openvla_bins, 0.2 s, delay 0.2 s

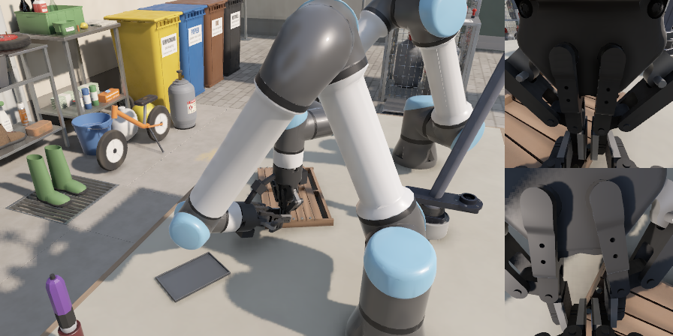R 88 118 1145, -1 89 46, -48 -41 78, 4. L 71 126 1137, 79 4 61, 55 39 -74, 31. Camera 1454, -2 -88 -47

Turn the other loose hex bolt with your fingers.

128 128 128 128 128 128 0 128 128 128 128 128 128 0
